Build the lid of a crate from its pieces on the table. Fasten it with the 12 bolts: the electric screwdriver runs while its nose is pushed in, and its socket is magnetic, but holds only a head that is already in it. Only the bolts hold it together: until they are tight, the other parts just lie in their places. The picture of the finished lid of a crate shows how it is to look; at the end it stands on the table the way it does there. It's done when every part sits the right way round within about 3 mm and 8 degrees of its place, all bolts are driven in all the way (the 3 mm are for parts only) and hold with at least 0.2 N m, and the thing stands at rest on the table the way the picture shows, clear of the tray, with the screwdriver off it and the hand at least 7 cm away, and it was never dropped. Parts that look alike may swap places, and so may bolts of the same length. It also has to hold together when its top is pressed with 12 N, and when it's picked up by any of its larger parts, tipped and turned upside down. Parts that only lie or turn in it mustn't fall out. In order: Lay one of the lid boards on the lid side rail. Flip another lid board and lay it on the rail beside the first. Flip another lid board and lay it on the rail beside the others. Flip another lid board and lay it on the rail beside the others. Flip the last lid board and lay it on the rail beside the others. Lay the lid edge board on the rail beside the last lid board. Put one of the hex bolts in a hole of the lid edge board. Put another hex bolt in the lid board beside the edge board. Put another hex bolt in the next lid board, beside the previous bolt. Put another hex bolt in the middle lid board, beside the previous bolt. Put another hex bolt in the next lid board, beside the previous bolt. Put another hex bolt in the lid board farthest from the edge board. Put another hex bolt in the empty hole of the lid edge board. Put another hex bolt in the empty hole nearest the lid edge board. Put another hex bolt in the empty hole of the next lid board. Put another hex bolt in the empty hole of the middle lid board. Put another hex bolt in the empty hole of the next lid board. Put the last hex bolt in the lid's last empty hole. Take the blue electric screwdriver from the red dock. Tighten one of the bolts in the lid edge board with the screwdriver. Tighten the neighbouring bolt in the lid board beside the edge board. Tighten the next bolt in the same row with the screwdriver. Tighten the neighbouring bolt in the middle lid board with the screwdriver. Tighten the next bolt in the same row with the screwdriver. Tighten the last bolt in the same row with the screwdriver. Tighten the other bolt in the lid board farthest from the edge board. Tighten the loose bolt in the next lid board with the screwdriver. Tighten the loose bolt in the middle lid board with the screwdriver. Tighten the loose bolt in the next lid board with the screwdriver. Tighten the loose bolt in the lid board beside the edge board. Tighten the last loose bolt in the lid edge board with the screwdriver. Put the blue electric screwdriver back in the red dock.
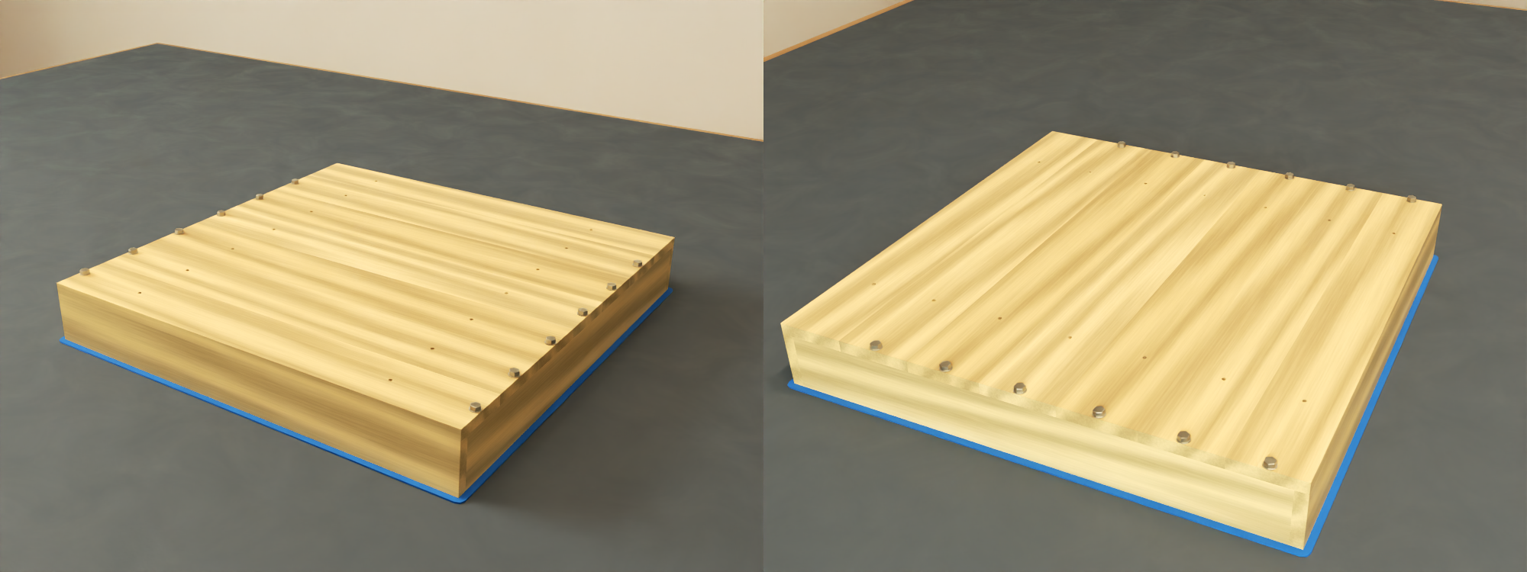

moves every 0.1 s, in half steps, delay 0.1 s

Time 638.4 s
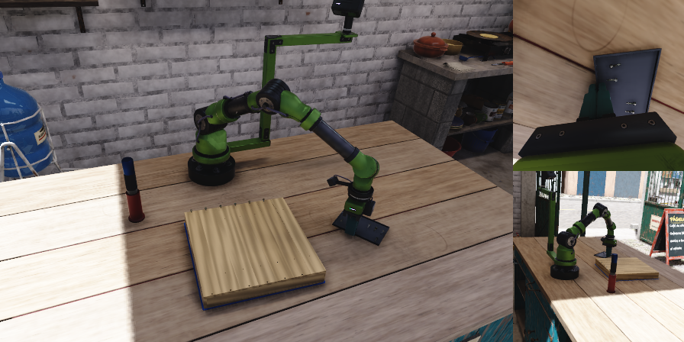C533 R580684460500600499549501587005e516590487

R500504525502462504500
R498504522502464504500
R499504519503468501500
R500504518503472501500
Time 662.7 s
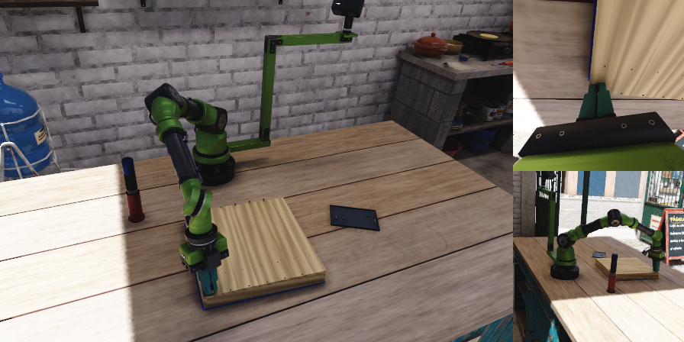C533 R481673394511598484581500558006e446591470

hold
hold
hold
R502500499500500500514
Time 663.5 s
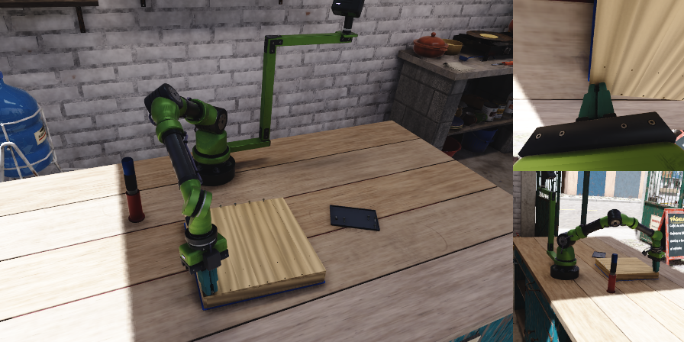C533 R481673394511598484581500558013e446591470

hold
hold
hold
hold
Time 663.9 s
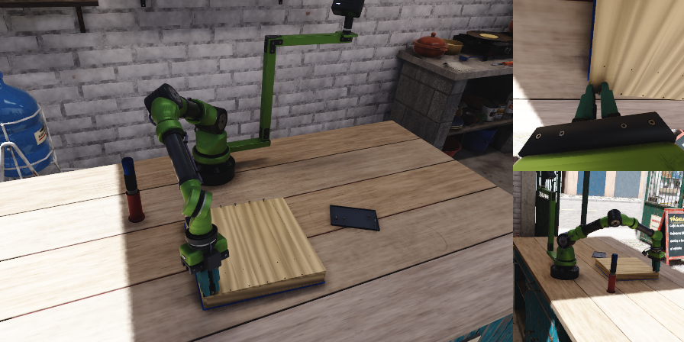C533 R482673393512598484581500558014e446591470

hold
hold
hold
hold
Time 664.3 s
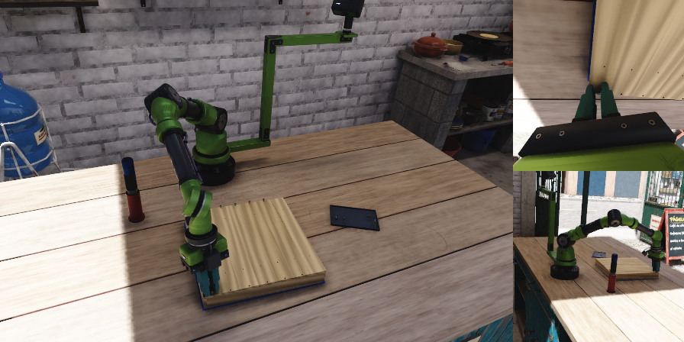C533 R482673393512598484581500558014e446591470

hold
hold
hold
hold
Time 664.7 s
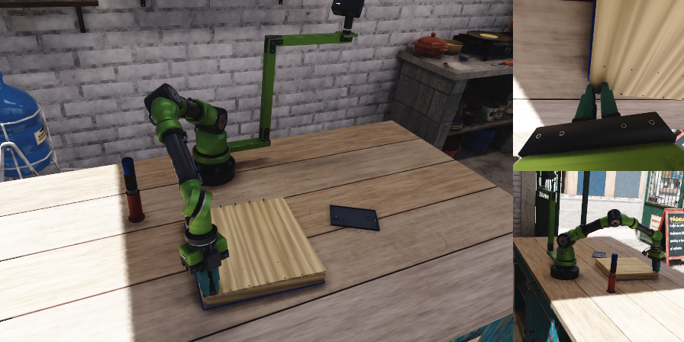C533 R482673393512598484581500558014e446591470

hold
hold
hold
hold
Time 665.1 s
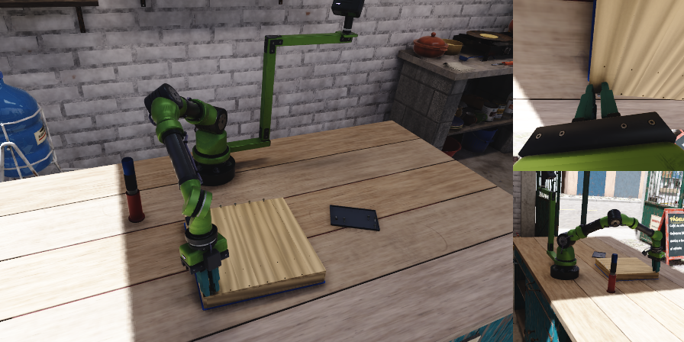C533 R482673393512598484581500558014e446591470

hold
hold
hold
hold
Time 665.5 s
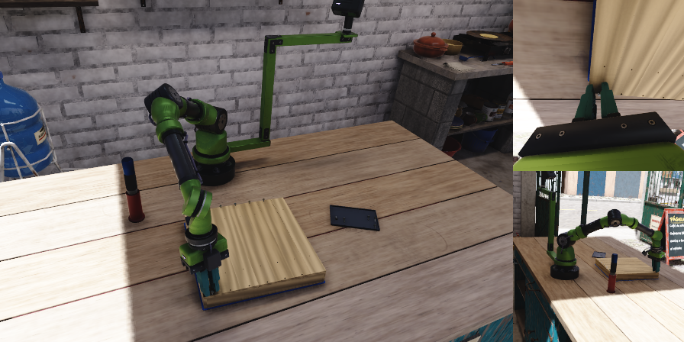C533 R482673393512598484581500558014e446591470

hold
hold
hold
hold
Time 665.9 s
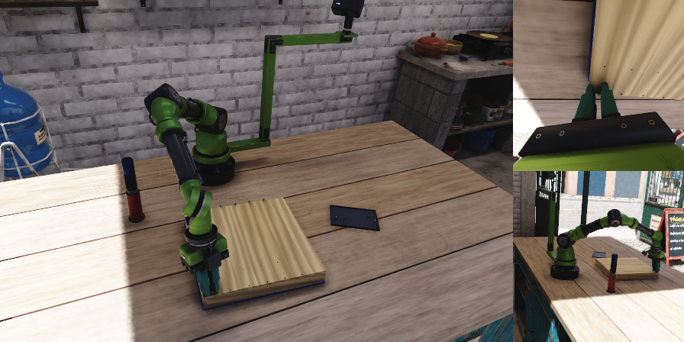C533 R482673393512598484581500558014e446591470

hold
hold
hold
hold
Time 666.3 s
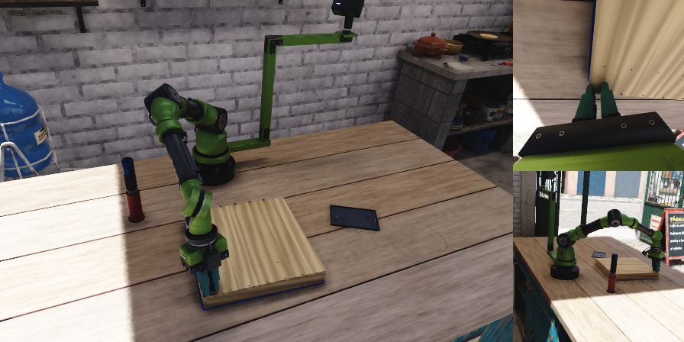C533 R482673393512598484581500558014e446591470

hold
hold
hold
hold
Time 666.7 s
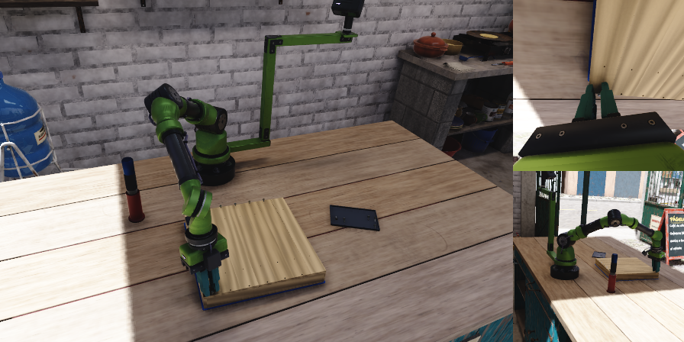C533 R482673393512598484581500558014e446591470

hold
hold
hold
hold
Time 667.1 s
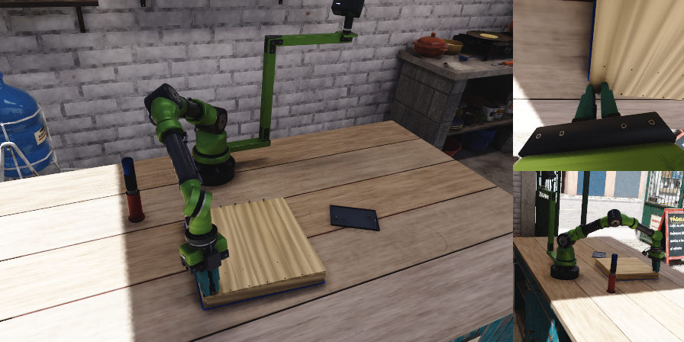C533 R482673393512598484581500558014e446591470

hold
hold
hold
hold
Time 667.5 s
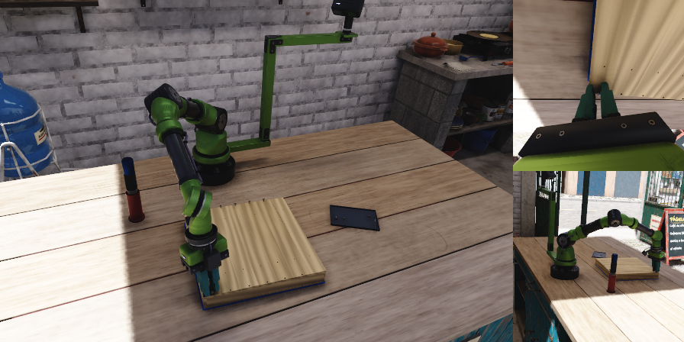C533 R482673393512598484581500558014e446591470

R500496500
R503488501
R511482512499494503500
R523480526499488507500
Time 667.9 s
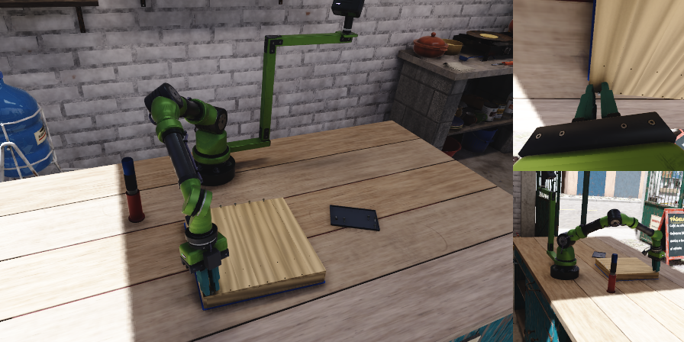C533 R482672394512598484581500558014e446590471

R538480541502480512500
R552484559502472517500
R560488570501466520500
R563490575502462521500
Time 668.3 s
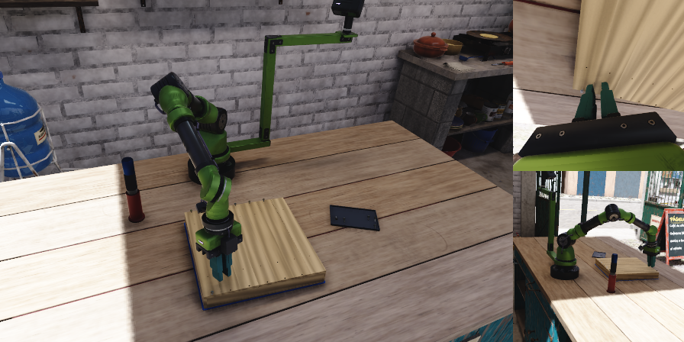C533 R491667404504599486569508572014e453581476

R565492579502460524500e543468520
R564494582501458527500
R563496580501456527500
R563498580499454528500
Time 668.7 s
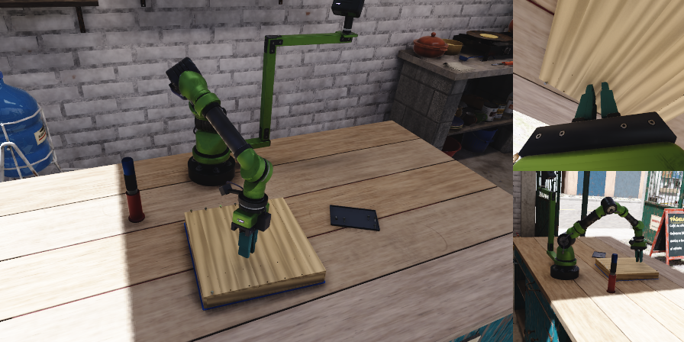C533 R503666419492599485546517587014e460575479

R562498578497452529500
R563500575498452530500
R563502571496452531500e560496511
R561502567495450530500
